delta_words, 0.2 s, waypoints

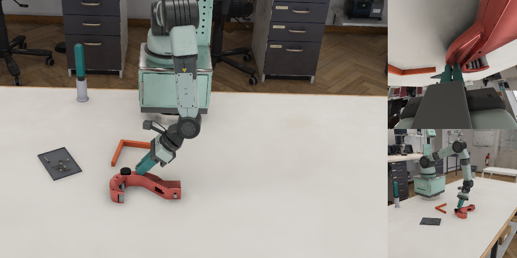R -113 1040 1308, -64 76 -4, 7 0 -100, 8. Camera 1091, 3 56 83, 100 -5 0

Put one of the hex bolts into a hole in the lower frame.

R right 1 open 15
